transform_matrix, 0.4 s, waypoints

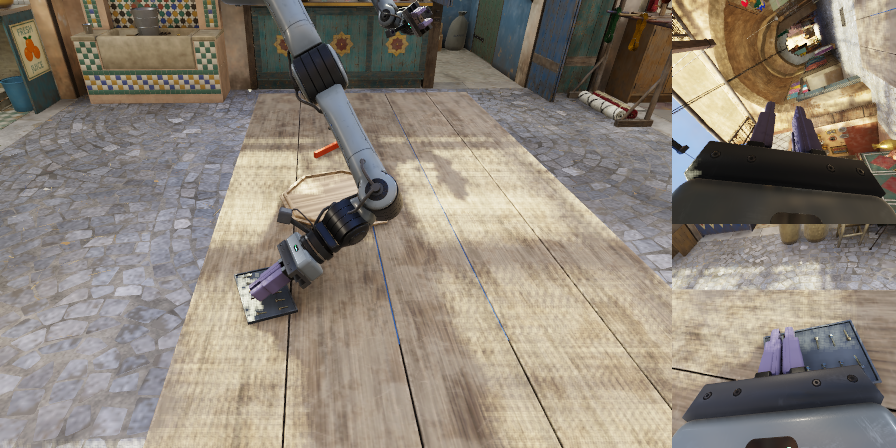R 152 -690 43, -74 -38 -56, -46 89 0, 6. L 426 166 410, 20 -96 21, 61 -4 -79, 27. Base. Camera 389 -1292 595, -13 83 -54, 99 16 1
right matrix: -0.495 -0.463 -0.736 0.152 -0.260 0.886 -0.383 -0.690 0.829 0.002 -0.559 0.043; gripper: 0.006
left matrix: -0.764 0.614 0.197 0.426 -0.283 -0.045 -0.958 0.166 -0.580 -0.788 0.208 0.410; gripper: 0.027
base: 0.000 0.000 0.000

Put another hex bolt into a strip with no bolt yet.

right matrix: -0.744 -0.358 -0.565 0.195 -0.005 0.848 -0.530 -0.664 0.669 -0.392 -0.632 0.068; gripper: 0.000
left matrix: -0.764 0.614 0.197 0.426 -0.284 -0.045 -0.958 0.166 -0.580 -0.788 0.209 0.411
